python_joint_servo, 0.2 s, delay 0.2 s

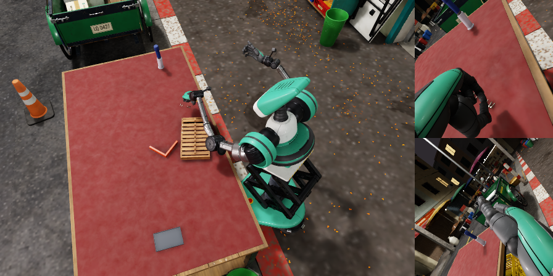R joints 19 42 21 115 66 -35 75, 608 -352 286, 64 76 4, 76 -64 3, 0, tips 64 96 80, 23 80 105, 5 84 111, -13 78 105, -32 68 91. L joints 70 6 -34 68 22 -75 17, 720 51 53, 4 -1 -100, -97 22 -4, 0, tips 17 -38 106, 19 -51 108, 7 -43 72, -10 -40 63, -21 -40 57. Torso joints 145. Base. Camera -275 955 1579, 39 -41 -83, -74 -67 -2
right.servo_j([0.332, 0.737, 0.368, 2.003, 1.148, -0.604, 1.315])
right.gripper.move(0.000)
right.move_thumb(0.064, 0.096, 0.080)
right.move_index(0.023, 0.080, 0.105)
right.move_middle(0.005, 0.084, 0.111)
right.move_ring(-0.013, 0.078, 0.105)
right.move_little(-0.032, 0.068, 0.091)
left.servo_j([1.224, 0.113, -0.599, 1.179, 0.387, -1.303, 0.304])
left.gripper.move(0.000)
left.move_thumb(0.017, -0.038, 0.106)
left.move_index(0.019, -0.051, 0.108)
left.move_middle(0.007, -0.043, 0.072)
left.move_ring(-0.010, -0.040, 0.063)
left.move_little(-0.021, -0.040, 0.057)
torso.move(0.145)
base.move(0.000, 0.000, 0.000)

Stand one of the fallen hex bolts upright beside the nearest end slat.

right.move_thumb(0.065, 0.096, 0.080)
right.move_index(0.023, 0.079, 0.105)
left.servo_j([1.288, 0.103, -0.578, 1.187, 0.406, -1.380, 0.296])
left.move_thumb(0.018, -0.039, 0.106)
left.move_index(0.019, -0.050, 0.107)
left.move_middle(0.007, -0.043, 0.071)
